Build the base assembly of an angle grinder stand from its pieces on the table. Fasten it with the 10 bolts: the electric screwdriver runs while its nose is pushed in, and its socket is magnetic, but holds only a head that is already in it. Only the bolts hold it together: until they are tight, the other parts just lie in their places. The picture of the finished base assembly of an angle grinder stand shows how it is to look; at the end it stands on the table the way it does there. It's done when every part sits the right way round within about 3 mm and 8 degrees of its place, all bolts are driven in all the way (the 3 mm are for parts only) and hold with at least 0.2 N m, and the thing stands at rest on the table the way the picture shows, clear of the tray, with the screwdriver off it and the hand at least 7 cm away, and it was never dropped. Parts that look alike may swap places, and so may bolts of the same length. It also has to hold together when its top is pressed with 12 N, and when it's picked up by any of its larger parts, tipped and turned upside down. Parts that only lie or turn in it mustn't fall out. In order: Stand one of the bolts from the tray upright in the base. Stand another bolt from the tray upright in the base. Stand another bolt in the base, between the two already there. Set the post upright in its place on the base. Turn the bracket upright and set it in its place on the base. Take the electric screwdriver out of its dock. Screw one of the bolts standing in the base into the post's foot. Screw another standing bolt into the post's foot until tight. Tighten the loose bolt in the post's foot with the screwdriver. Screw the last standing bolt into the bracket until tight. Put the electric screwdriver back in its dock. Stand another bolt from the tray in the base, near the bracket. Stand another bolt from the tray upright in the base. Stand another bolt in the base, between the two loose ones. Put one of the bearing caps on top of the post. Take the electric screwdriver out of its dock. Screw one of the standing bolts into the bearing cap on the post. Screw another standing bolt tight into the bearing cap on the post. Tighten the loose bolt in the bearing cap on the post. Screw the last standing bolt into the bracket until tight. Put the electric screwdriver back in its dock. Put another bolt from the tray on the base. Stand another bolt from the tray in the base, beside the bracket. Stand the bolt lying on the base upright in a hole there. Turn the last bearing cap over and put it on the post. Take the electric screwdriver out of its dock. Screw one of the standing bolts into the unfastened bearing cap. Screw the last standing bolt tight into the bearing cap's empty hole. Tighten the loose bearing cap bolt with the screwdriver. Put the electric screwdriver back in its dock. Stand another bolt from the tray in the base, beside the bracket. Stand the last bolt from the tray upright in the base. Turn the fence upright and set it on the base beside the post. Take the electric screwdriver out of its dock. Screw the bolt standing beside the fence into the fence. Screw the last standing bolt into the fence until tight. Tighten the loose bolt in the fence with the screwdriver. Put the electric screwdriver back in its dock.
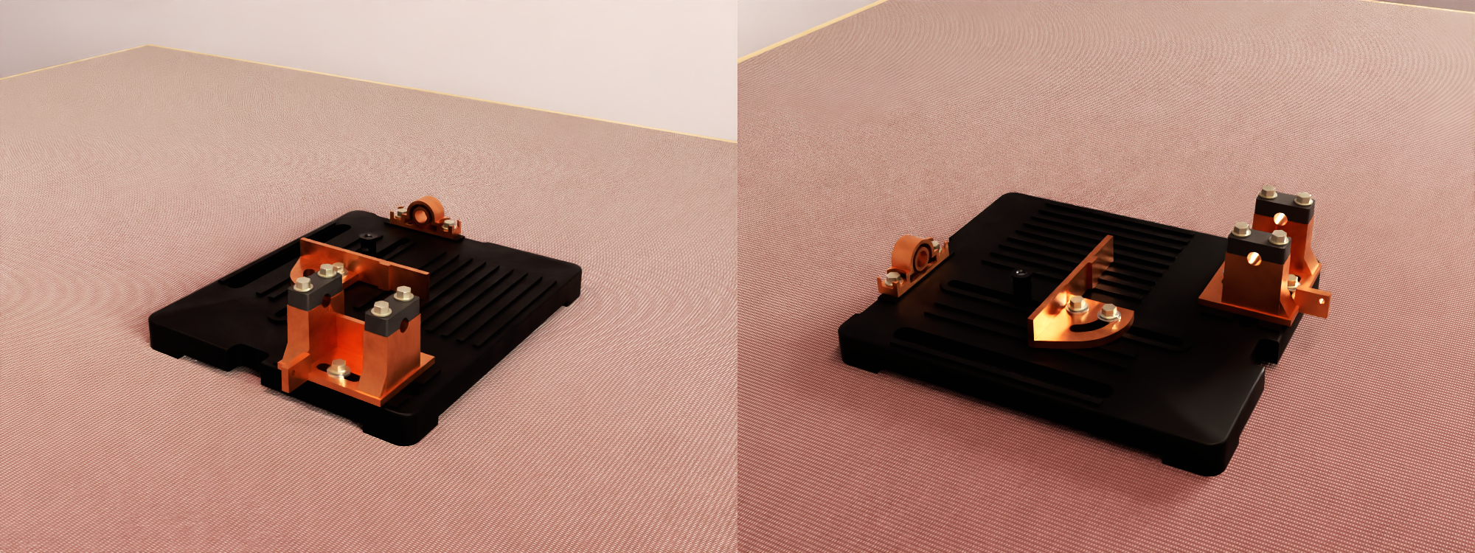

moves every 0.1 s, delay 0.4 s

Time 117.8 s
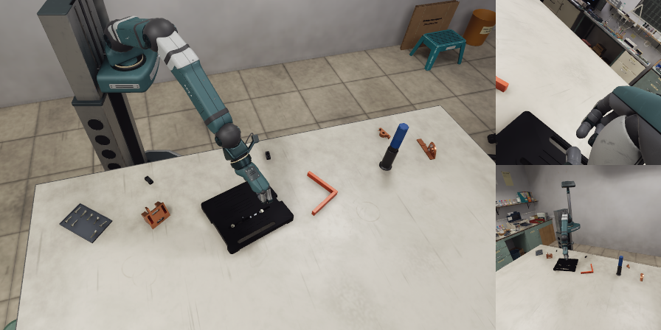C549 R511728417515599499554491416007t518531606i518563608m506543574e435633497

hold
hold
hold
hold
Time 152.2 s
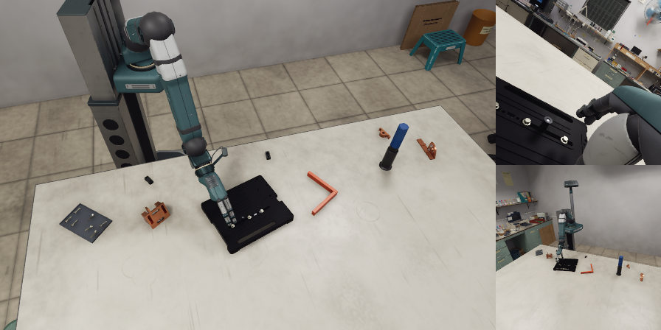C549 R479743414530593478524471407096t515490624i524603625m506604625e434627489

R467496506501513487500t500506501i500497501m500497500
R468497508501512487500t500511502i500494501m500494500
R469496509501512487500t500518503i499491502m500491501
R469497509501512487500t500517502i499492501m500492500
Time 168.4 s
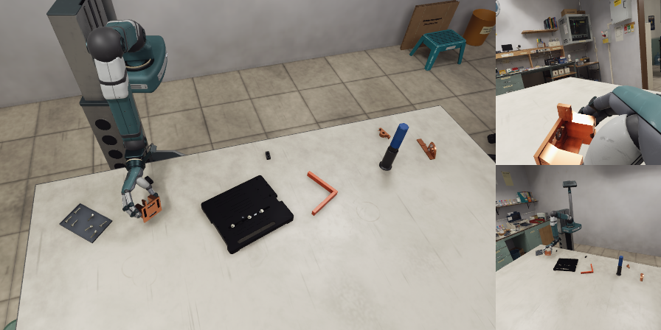C549 R417741415556560442444476421066t514506624i523587625m506587625e400631479

R495497498501494517500
R495497497501494517500
R495498498501494517500
R495497498501493517500t503538493
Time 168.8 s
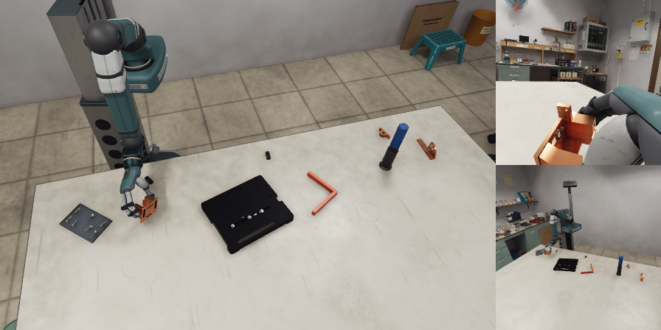C549 R414741415543573447458464416066t514506625i523587625m506587625e399627481

R496497498501493517500
R496498498501493517500
R496498498501493516500
R496497498501492516500
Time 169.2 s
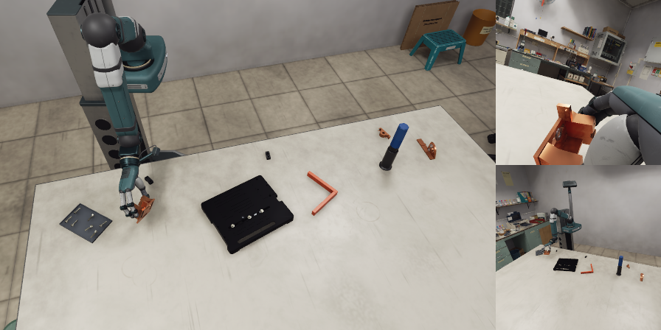C549 R412740414529583451476457413066t514506625i523587625m506587625e398623483

R496497499501492517500
R496498499501492517500
R496498498501492516500
R496498498501492516500
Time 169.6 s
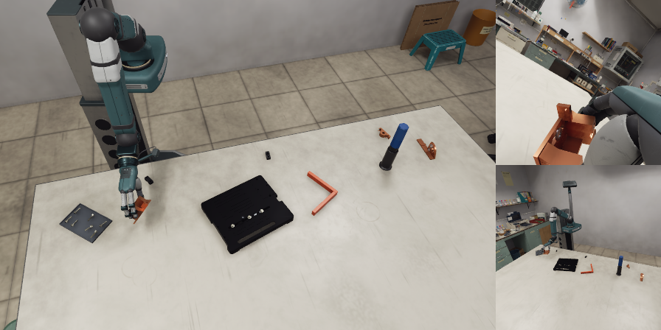C549 R409740413513588455495455411066t515506625i523587625m506587625e398621485

R495498498501491516500
R495499499501491516500
R496498498501491516500
R496498498501491516500
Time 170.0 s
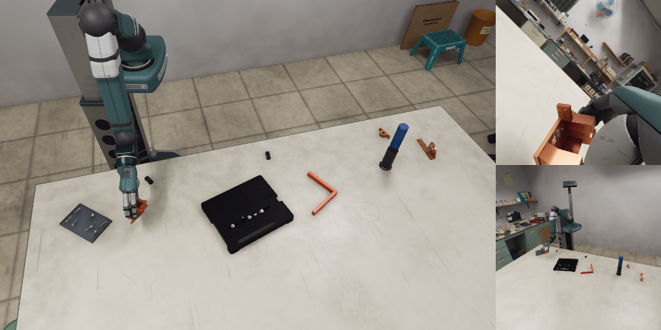C549 R407739412495590457519459411066t515506625i523587625m506587625e398619486

R496499498501491516500
R495500499501491516500
R496499499501491515500
R496499499501491515500
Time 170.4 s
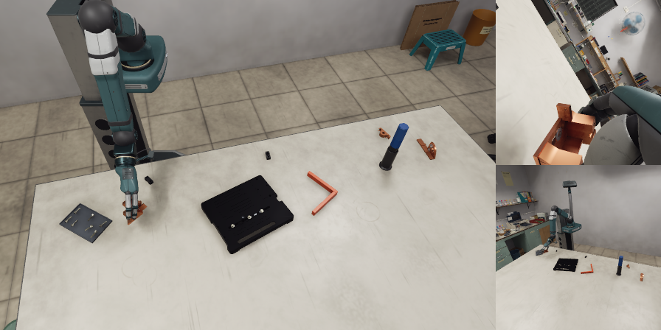C549 R405739411482588457537465414066t515506625i523587625m506587625e398617487

R496499499501490516500
R495499499501490516500
R495499499501490515500
R495499500501491513500
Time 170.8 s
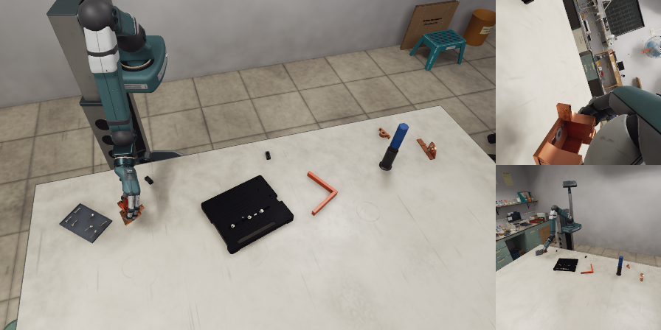C549 R402738411468583455554477419066t515506625i523587625m506587625e398617488

R496499500501493511500
R497499500501495508500
R498499500501496505500
R498499500501498503500
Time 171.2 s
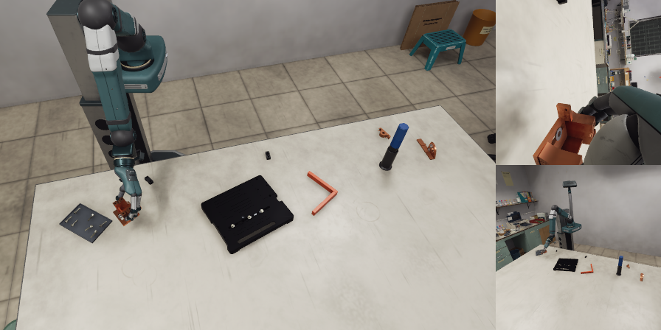C549 R400738410457575451569492428066t515506625i523587625m506587625e397616488

hold
hold
hold
hold
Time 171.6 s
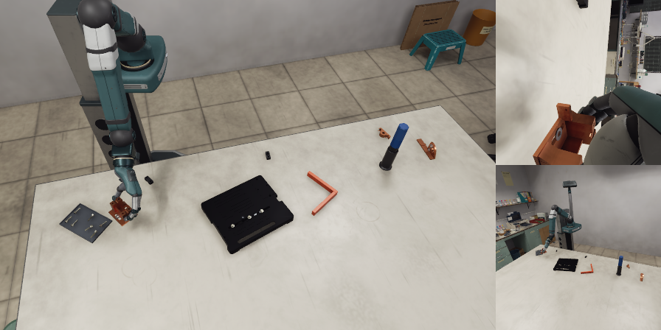C549 R399738410453571448574501433066t515506625i523587625m506587625e397616489

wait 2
R502500500 B500500506
R509500502499498500500 B500500520
R521500504499496500500 B500500539
R532499508500494500500 B500500554
R533499510500493500500 B500500560
R523499509500495500500 B500500556
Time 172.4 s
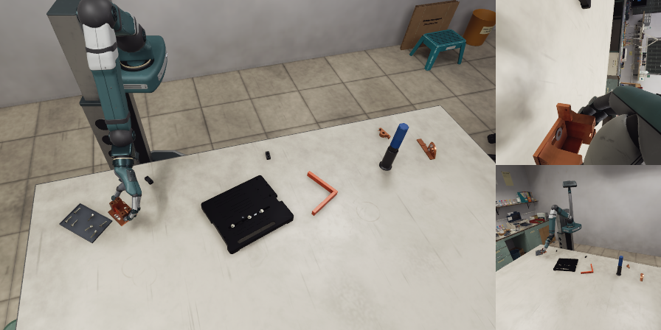C549 R400738410453571448575501434066t515506625i523587625m506587625e399616489

R507500503 B500500543
R489500495500502500500 B500500524
R475500488500506500500 B502500508
R470499485500507500500 B507500500
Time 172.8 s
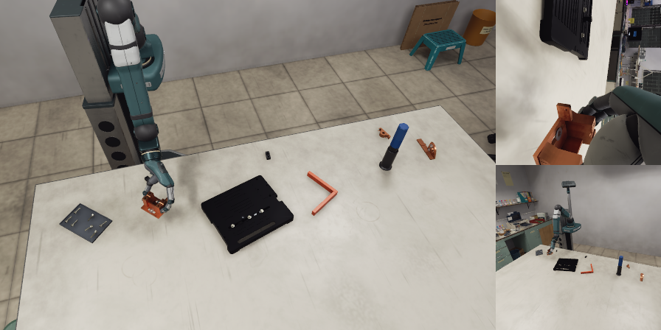C549 R433738420467571438588501453066t515506625i523587625m506587625e414615495

R476499489500506500500 B514500499
R486500494 B522500499
R493500498500502500500 B529500499
B536500499
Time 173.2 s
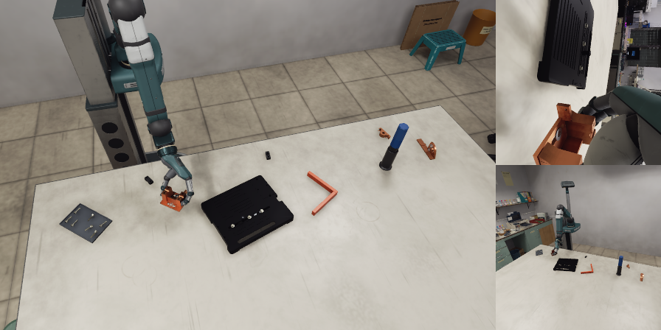C549 R435738420467571438589501454066t515506625i523587625m506587625e414616496

R499499500 B542500499
B549500500
B554500500
B559500500
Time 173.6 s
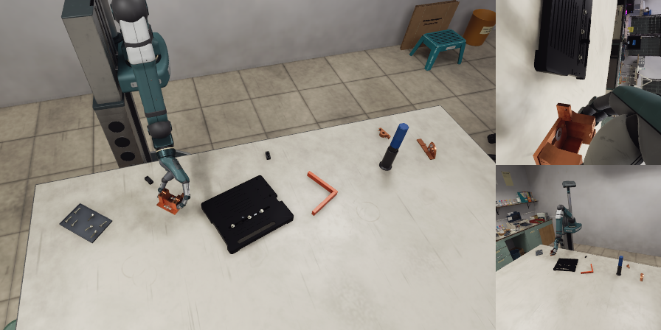C549 R440738421465571439587500451066t515506625i523587625m506587625e423616497

B564500499
B568500499
R500500500 B571500499
B573500499
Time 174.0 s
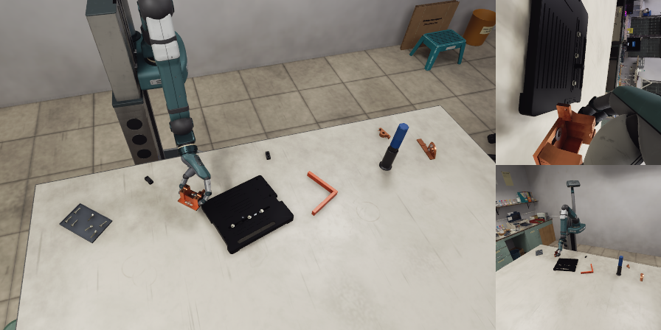C549 R459738425465571439587501451066t515506625i523587625m506587625e444616502

Rm500481497 B575500499
B576500500
R501499500 B577500500
B577500499
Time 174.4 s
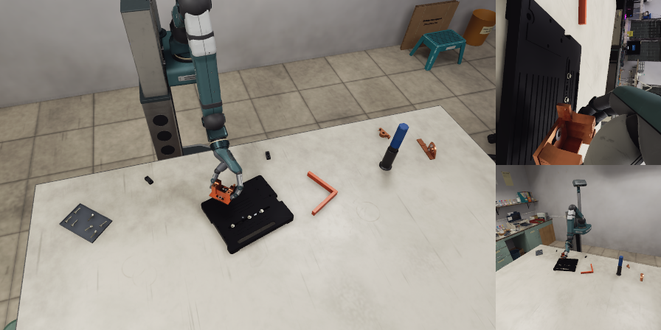C549 R486738431465571439587501450066t515506625i523587625m506587625e472616508

R500499500 B575500499
B573500499
R500500501 B571500500
B568500499
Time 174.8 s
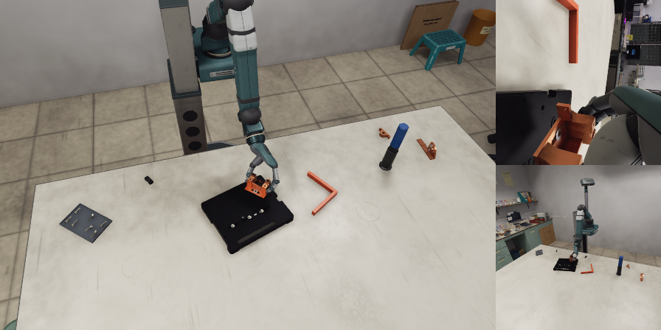C549 R517738437465571439587501450066t515506625i524587625m507587625e503616514

B563500500
R499499500 B559500499
B554500500
B548500499
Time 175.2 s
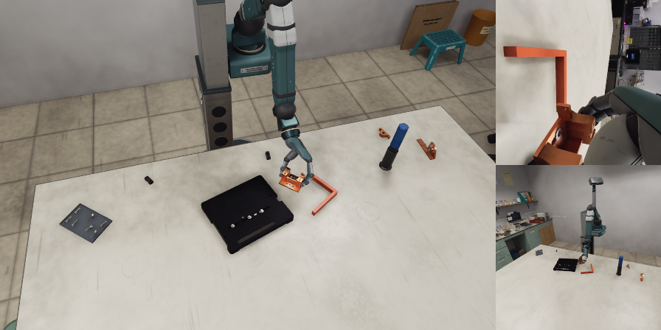C549 R546738444465571439587501450066t515506625i524587625m507587625e532616521

B542500500
B536500500
B529500500
B521500500
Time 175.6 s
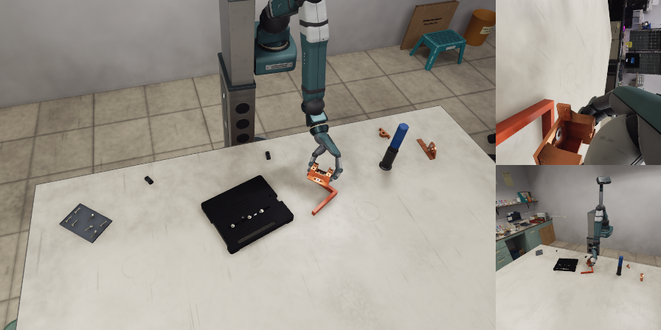C549 R572738449464571439587501450066t515506625i524587625m507587625e554616525

B514500500
Rt503538493
R498500499 B502500494
R492500497500501500500 B500500482
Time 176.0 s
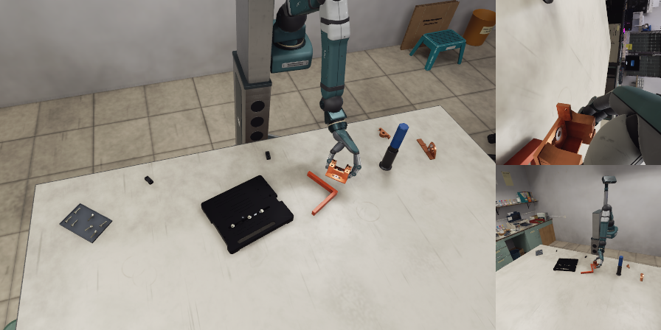C549 R583738451464571439587501450066t515506625i524587625m507587625e566616528

R482499493500504500500 B500500466
R474499491500506500500 B499500452
R469499491500506500500 B500500439
R470500494500506500500 B500500431
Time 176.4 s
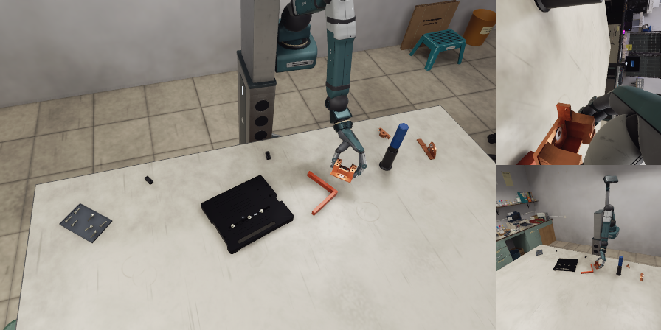C549 R583738451464571440586501449066t516506625i524587625m507587625e566616527

R474499496500505500500t502538493 B500500425
R480499499500504500500 B500500423
R486499500 B500500424
R496500501 B500500429
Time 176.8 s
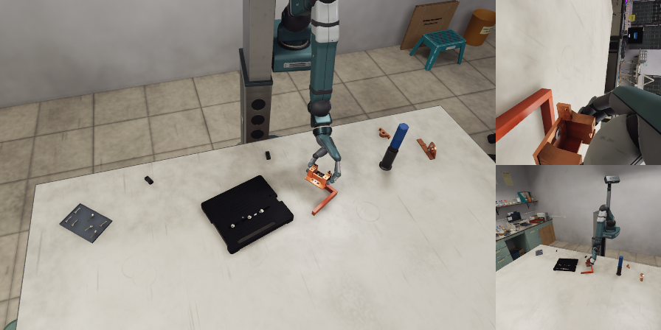C549 R552738443451571449573501431066t516506625i524587625m507587625e550616522

R504500500 B500500437
R512499499500498500500i499479498 B500500449
R521499497500496500500 B500500463
R528499495500494500500 B500500477
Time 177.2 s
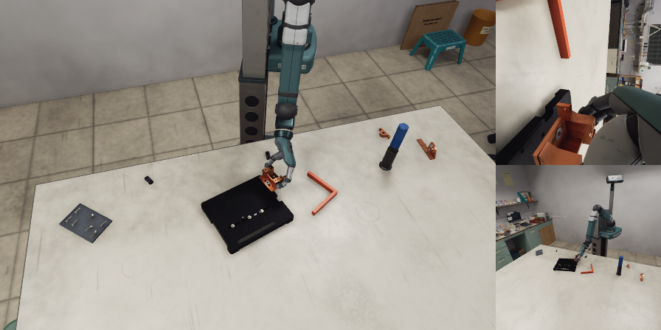C549 R513738444440571464552501415066t516506625i524587625m507587625e533616521

R532500494500494500500
R531500494500494500500
R526499495500495500500
R517499497500496500500
